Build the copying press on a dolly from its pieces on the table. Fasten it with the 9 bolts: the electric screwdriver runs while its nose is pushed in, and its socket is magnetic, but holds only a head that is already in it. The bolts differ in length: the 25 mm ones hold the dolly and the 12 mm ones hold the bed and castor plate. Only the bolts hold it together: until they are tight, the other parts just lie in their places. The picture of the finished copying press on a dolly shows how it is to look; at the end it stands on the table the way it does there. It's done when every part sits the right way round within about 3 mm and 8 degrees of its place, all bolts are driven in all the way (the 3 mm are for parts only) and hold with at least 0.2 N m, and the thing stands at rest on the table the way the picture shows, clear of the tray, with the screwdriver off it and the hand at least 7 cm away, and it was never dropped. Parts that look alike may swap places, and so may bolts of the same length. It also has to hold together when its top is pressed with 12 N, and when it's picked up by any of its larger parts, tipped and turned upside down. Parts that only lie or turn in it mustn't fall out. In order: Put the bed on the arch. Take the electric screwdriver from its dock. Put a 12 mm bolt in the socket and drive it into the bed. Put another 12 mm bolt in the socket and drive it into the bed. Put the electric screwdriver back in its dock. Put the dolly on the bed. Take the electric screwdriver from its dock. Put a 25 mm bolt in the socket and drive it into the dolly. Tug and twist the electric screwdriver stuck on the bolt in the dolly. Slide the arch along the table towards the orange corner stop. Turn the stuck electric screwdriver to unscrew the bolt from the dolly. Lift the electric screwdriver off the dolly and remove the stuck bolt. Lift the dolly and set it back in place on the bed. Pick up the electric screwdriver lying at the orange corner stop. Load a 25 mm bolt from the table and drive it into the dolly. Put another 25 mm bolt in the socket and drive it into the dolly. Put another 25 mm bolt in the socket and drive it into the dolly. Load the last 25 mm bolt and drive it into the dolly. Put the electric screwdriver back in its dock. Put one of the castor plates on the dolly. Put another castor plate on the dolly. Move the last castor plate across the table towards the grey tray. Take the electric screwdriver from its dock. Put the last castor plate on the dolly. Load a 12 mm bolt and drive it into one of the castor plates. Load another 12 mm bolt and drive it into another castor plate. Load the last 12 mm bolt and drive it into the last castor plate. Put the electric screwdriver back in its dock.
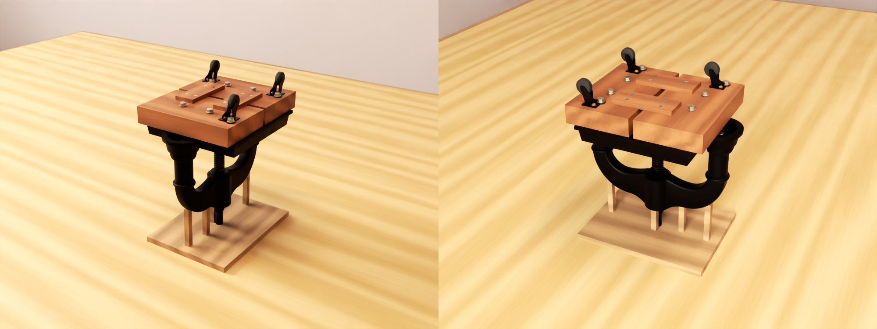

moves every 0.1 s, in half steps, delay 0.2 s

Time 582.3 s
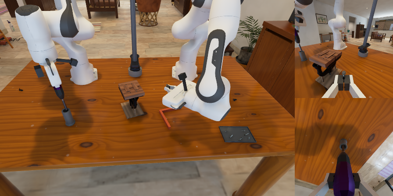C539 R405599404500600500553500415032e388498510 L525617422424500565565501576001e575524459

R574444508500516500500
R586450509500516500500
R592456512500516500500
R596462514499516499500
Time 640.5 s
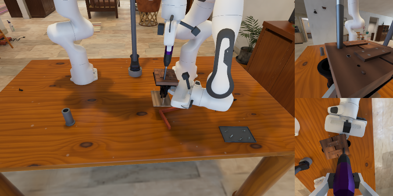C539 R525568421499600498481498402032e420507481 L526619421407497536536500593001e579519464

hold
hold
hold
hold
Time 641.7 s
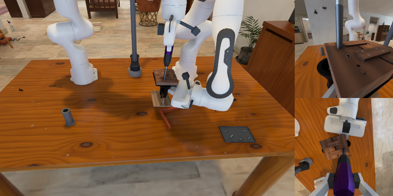C539 R525568421499600498480498402032e420507481 L526619421406497535535501594001e579519464

hold
hold
hold
hold
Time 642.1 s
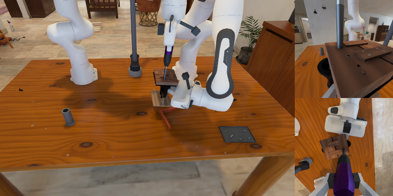C539 R525568421499600498480498402032e420507481 L526619421407497536536500593001e579519464

hold
hold
hold
hold
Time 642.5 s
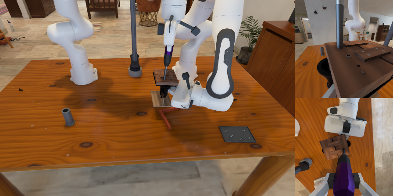C539 R525568421499600498480497402032e420507481 L526619421406497535535500594001e579519464

hold
hold
hold
hold
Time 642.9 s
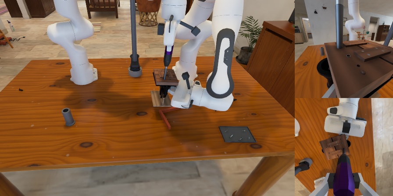C539 R525568421499600498480498402032e420507481 L526619421406497535535500594001e579519464

hold
hold
hold
hold
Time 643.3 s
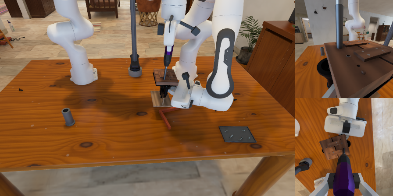C539 R525568421500600498480498402032e420507481 L526619421407497535535500593001e579519464

hold
hold
hold
hold
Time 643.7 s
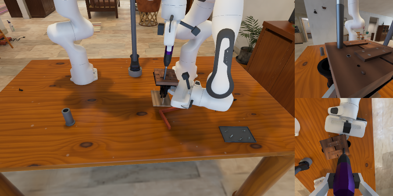C539 R525568422499600498481498402032e420507481 L526619421407497536536500593001e579519464

hold
hold
hold
hold
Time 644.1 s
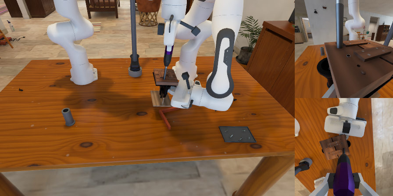C539 R525568421499600498480498402032e420507481 L525619421406497535535500594001e579519465

hold
hold
hold
hold
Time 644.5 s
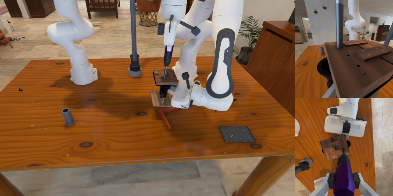C539 R525568421499600498480498402032e420507481 L526619421406497535535501594001e579519465

hold
hold
hold
hold
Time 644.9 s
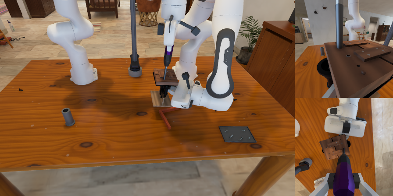C539 R525568421500600498480498402032e420507481 L526619421406497535535501594001e579519464

hold
hold
hold
hold
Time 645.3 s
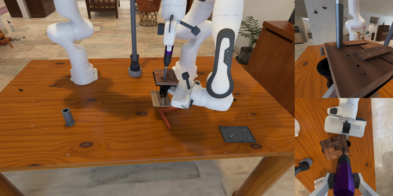C539 R525568421499600498480498402032e420507481 L525619421406497535535500594001e579519465

hold
hold
hold
hold
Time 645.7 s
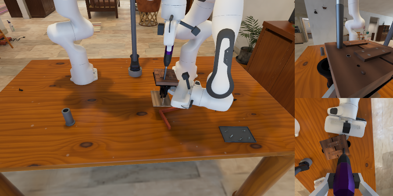C539 R525568421500600498480498402032e420507481 L526619421406497535535500594001e579519464

hold
hold
hold
hold
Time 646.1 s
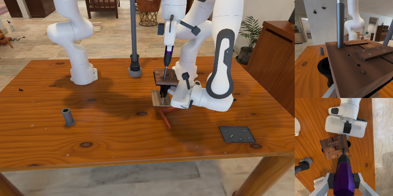C539 R525568421500600498480498402032e420507481 L526619421407497536536500593001e579519464

hold
hold
hold
hold
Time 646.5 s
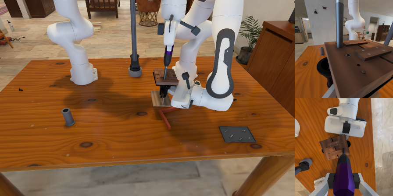C539 R525568421500600498480498402032e420507481 L526619421406497535535501594001e579519464

hold
hold
hold
hold
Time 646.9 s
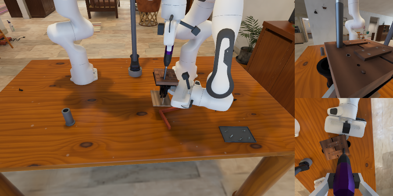C539 R525568421500600498480498402032e420507481 L526619421406497535535501594001e579519464

hold
hold
hold
hold
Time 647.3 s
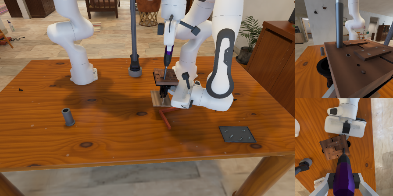C539 R525568421500600498480498402032e420507481 L526619421406497535535501594001e579519464

hold
hold
hold
hold
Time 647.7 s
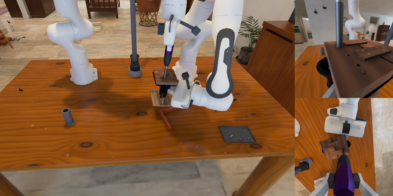C539 R525568421500600498480498402032e420507481 L525619421406497535535500594001e579519465

hold
hold
hold
hold
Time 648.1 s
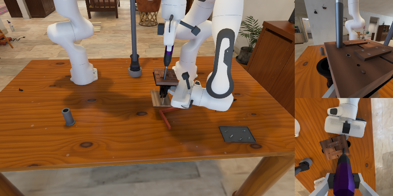C539 R525568421500600498480498402032e420507481 L526619421407497535535501594001e579519464

hold
hold
hold
hold
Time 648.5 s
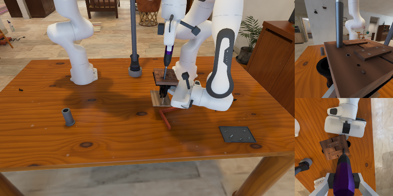C539 R525568421500600497480497402032e420507481 L525619421406497535535500594001e579519465

hold
hold
hold
hold
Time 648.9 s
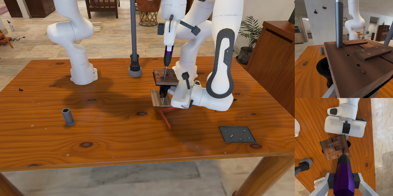C539 R525568421500600498480498402032e420507481 L525619421406497535535501594001e579519464

hold
hold
hold
hold
